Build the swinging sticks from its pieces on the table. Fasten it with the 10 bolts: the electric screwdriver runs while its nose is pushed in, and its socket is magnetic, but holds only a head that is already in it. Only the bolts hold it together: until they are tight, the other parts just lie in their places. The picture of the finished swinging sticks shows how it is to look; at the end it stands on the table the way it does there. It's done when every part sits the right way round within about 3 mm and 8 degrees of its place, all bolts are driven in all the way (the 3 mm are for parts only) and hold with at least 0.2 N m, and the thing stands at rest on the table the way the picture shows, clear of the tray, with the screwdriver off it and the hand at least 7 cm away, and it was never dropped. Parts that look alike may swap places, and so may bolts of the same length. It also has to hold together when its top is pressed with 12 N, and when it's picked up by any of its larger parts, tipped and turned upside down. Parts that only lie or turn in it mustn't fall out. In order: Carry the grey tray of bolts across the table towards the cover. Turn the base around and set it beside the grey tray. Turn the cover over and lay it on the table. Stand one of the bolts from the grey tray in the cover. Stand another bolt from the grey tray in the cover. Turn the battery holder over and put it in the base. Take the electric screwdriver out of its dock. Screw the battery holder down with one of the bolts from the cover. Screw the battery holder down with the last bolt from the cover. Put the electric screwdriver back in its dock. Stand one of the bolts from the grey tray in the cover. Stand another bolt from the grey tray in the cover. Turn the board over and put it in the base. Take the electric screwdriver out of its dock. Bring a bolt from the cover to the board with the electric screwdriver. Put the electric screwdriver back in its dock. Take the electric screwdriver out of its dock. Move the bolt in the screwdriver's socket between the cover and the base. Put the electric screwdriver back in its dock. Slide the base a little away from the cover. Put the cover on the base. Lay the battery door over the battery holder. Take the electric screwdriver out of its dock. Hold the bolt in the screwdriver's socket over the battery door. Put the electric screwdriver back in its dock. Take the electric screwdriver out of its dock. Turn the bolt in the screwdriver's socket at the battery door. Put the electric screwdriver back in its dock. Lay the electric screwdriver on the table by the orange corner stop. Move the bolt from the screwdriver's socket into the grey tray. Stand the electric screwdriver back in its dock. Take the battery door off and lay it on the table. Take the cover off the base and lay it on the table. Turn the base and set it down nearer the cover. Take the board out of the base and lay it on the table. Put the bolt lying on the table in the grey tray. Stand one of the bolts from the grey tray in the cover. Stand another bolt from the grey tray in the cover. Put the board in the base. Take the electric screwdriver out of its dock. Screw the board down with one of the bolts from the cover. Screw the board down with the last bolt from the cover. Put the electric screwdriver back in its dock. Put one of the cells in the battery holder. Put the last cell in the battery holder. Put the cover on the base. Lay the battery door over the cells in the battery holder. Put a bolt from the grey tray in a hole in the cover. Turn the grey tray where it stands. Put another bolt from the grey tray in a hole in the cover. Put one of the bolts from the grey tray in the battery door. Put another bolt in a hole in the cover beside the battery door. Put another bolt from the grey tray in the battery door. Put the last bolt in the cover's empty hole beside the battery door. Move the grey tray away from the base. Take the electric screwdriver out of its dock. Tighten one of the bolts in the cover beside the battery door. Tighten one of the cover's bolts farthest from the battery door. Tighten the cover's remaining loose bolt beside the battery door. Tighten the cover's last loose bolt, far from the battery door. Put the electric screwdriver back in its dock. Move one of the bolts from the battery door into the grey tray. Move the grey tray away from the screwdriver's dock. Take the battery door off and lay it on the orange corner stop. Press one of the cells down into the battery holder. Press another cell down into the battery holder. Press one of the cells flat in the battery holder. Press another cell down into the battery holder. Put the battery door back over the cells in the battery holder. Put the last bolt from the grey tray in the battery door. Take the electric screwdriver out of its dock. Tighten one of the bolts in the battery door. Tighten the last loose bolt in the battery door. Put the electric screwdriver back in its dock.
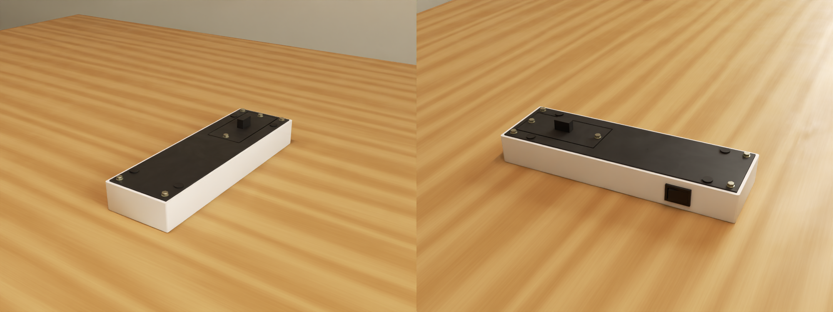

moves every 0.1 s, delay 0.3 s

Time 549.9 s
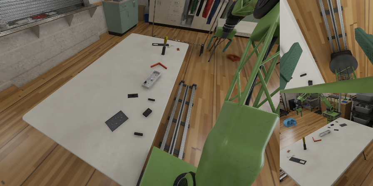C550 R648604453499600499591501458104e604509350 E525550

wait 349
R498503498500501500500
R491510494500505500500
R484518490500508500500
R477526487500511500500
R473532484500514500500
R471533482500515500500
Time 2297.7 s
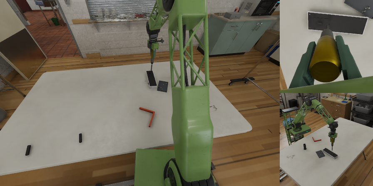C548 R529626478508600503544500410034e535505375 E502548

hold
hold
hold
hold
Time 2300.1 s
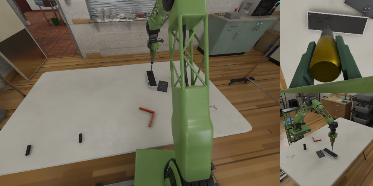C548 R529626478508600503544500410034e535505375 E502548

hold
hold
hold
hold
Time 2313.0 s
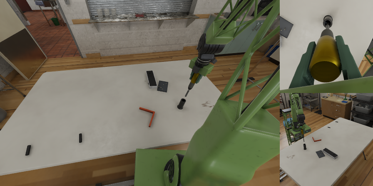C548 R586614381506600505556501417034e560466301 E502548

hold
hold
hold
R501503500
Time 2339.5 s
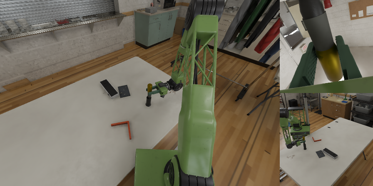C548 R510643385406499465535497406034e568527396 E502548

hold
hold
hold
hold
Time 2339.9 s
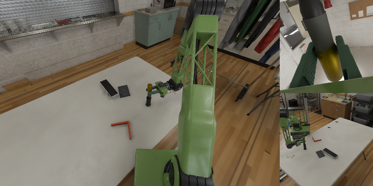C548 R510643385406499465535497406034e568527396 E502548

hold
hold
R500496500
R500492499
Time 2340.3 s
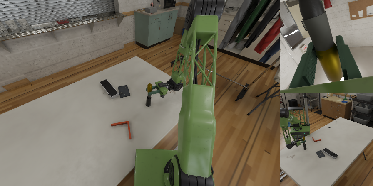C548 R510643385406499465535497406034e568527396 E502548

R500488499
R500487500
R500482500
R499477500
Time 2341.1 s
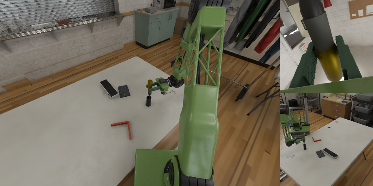C548 R509632385406499465535497406034e567518389 E502548

R500473499499500501500
R501480499
R501488500
R501493500
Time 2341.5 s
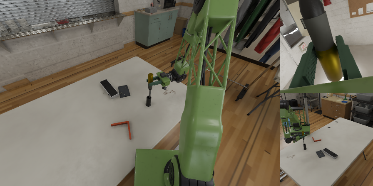C548 R509619385406499465535498406034e565507378 E502548

hold
hold
hold
hold
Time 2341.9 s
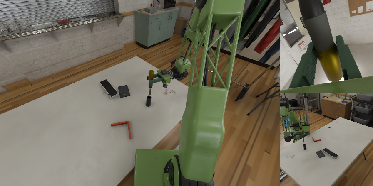C548 R510614385406498465535497406034e565503373 E502548

hold
hold
hold
hold
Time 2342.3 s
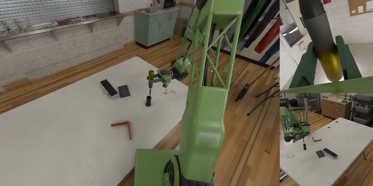C548 R510614385406498465535497406034e565503373 E502548

hold
hold
hold
hold
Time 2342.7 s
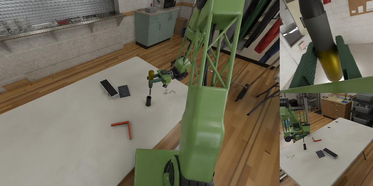C548 R510614385406498465535497406034e565503373 E502548

hold
hold
hold
hold
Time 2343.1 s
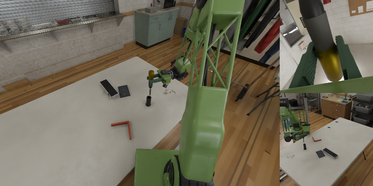C548 R510614385406498465535497406034e565503373 E502548

hold
hold
hold
hold
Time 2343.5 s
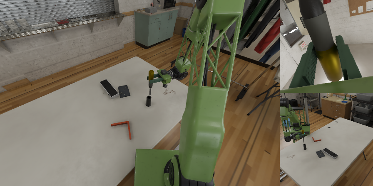C548 R510614385406498465535497406034e565503373 E502548

hold
hold
hold
hold
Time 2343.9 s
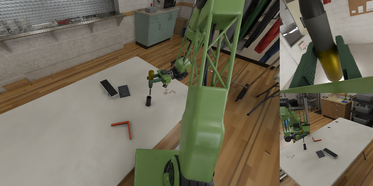C548 R510614385406498465535497406034e565503373 E502548

hold
hold
hold
hold
hold
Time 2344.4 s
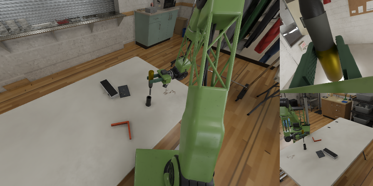C548 R510614385406498465535497406034e565503373 E502548

hold
hold
hold
hold
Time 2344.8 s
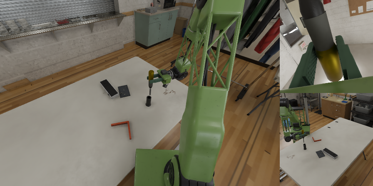C548 R510614385406498465535497406034e565503373 E502548

hold
hold
hold
hold
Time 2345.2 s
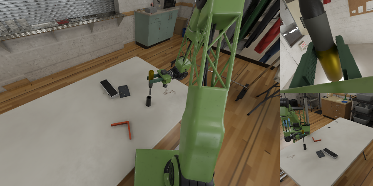C548 R510614385406498465535497406034e565503373 E502548

hold
hold
hold
hold
hold
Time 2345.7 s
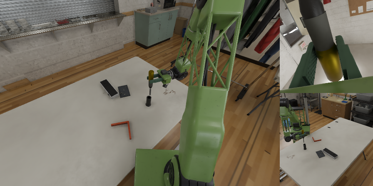C548 R510614385406498465535497406034e565503373 E502548

hold
hold
hold
hold
hold
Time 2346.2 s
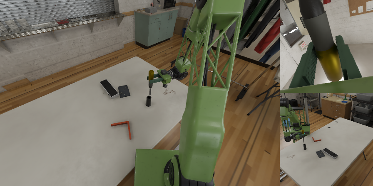C548 R510614385406498465535497406034e565503373 E502548

hold
hold
hold
hold
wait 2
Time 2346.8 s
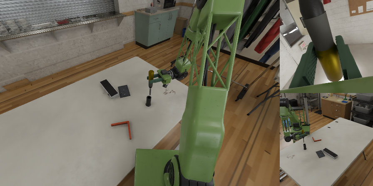C548 R510614385406498465535497406034e565503373 E502548

hold
hold
hold
hold
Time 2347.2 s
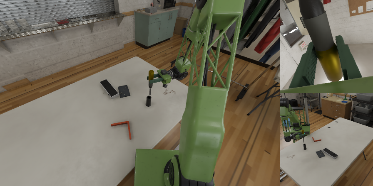C548 R510614385406498465535497406034e565503373 E502548

hold
hold
hold
hold
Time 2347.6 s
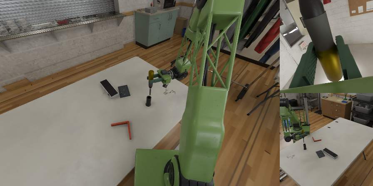C548 R510614385406498465535497406034e565503373 E502548

R500499500
R500490500501500500500
R502480500502500499500
R511487506508500496500
R523504516516499493500
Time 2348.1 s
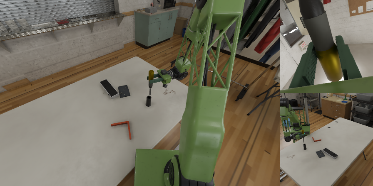C548 R510614385406498465535497406034e565503373 E502548

R533516522521498490500
R536522524524498488500
R538524525525496488500
R539525525524494487500
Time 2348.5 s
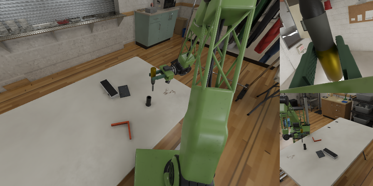C548 R515611388407509465536507407034e567497366 E502548

R540524524524493487500
R541524525524492487500
R542525527523491486500
R541525528523489485500
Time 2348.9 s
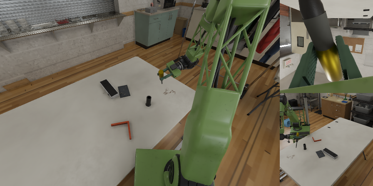C548 R532621399413538468545533417034e573496362 E502548

R542526527522488485500
R542526526520487485500
R542524526520486484500
R541522527519485483500
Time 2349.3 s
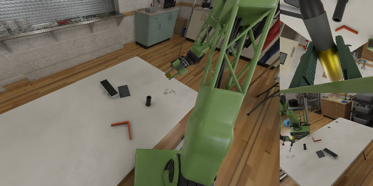C548 R550632411428565475564548440034e578496362 E502548

R543521528518485483500
R544523528517484483500
R544521527515483482500
R544518527514483481500
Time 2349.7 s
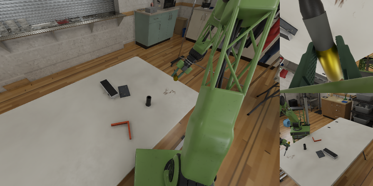C548 R569643422450585484584544469034e580497363 E502548

R542516527512483482500
R539515525510484483500
R529512519508488486500
R518508511505492490500
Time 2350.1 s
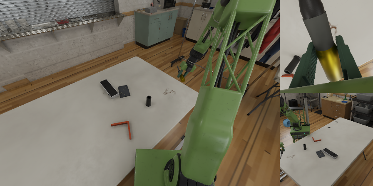C548 R589652434477597496597523501034e582501366 E502548

R510504506503495494500
R505502503
hold
hold
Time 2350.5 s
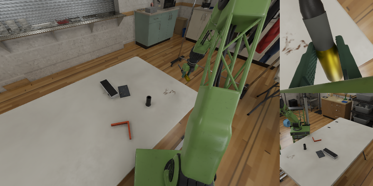C548 R602658443497600505598502520034e583504370 E502548

hold
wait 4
B499502500
B496505500
B491509500
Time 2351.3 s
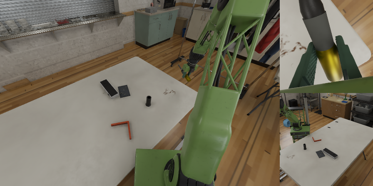C548 R603659443499600506597500522034e583504370 E502548

B487514500
R499499500501500499500 B483519500
B479522500
R500498499 B475526500
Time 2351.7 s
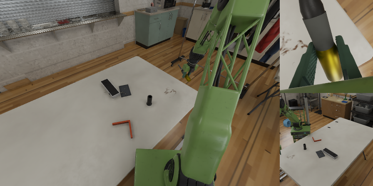C548 R603659443499600505597500522034e584504371 E502548

B472530499
B469534499
B466537500
B463539500
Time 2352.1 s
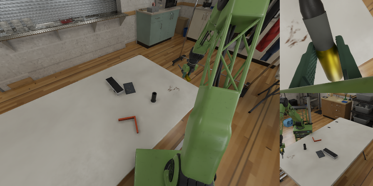C548 R603659443500600506597499522034e585504372 E502548

B461542500
B458545500
B456547500
B455549499
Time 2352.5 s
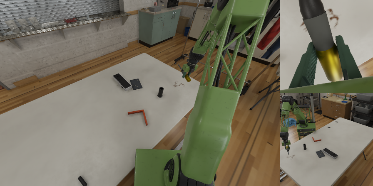C548 R603659443500600506597499522034e585504372 E502548

B453550499
B452551499
B451552500
B451553500
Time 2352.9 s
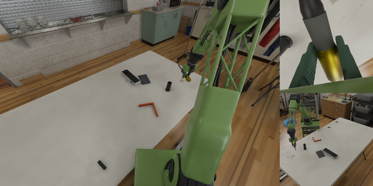C548 R603659443500600506597499522034e586504373 E502548

B451553500
B451551499
B453551499
B454550500
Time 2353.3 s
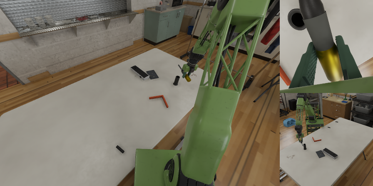C548 R603659443500600506597499522034e586504373 E502548

B454548500
B456546499
B459544499
B461542500
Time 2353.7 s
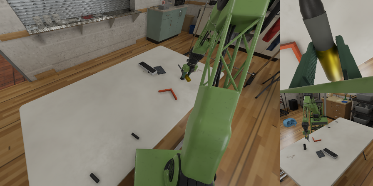C548 R603659443500600506597499522034e586504373 E502548

B463539500
B467535500
B470532500
B473529500
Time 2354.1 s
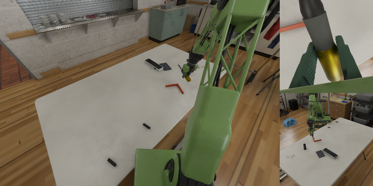C548 R603659443500600506597499522034e585504372 E502548

B476525500
B480521500
B485517499
B488512499
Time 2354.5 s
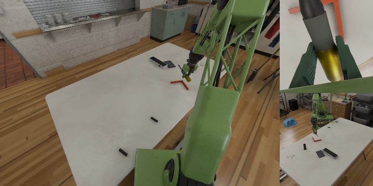C548 R603658443500600506597499522034e584504372 E502548

B492508500
hold
hold
hold
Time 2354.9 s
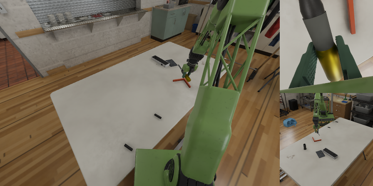C548 R603659443500600506597499522034e583504371 E502548

hold
hold
hold
hold
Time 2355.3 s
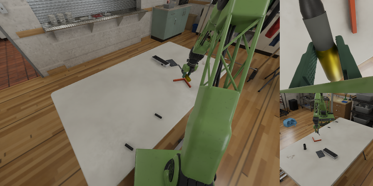C548 R603659443500600506597499522034e583504370 E502548

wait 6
R501506500
R503517501
R505528502
R506534503
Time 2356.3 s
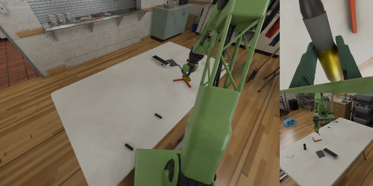C548 R603659443500600506597499522034e583504370 E502548

R506531502500501500500
R504522501
R502511499
R502504499
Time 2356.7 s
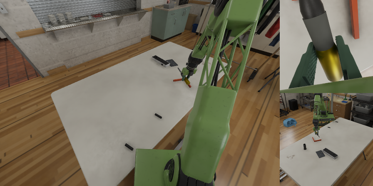C548 R605670444500600506598499522034e586511377 E502548

R501500500
hold
hold
hold
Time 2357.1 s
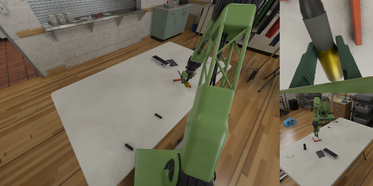C548 R607677444500600506598499521034e588515381 E502548

R500499500
hold
hold
hold
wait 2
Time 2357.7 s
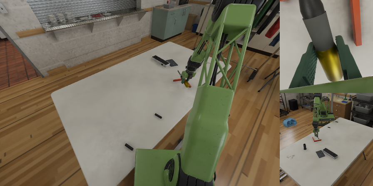C548 R607677444500600506598499521034e588515381 E502548

hold
hold
hold
hold
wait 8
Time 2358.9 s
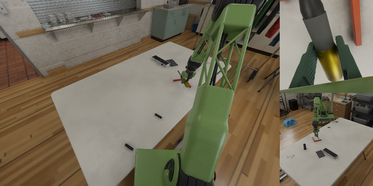C548 R607677444500600506598499521034e588515381 E502548

hold
hold
hold
hold
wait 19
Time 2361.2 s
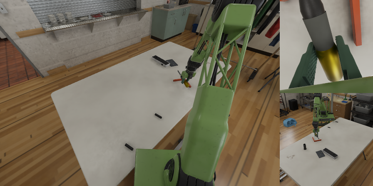C548 R607677444500600506598499521034e588515381 E502548

hold
hold
hold
hold
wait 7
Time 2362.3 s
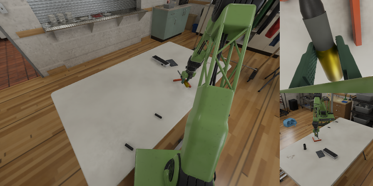C548 R607677444500600506598499521034e588515381 E502548

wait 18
R500502499
R500508499
R499513499
R499515499501499500500
R499513499
R500511499
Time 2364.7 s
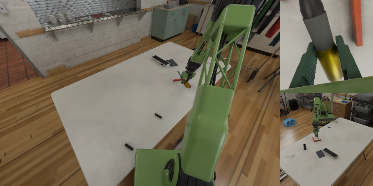C548 R607679444500600506598499521034e589516382 E502548

R500507499500500500500
R500504500
hold
hold
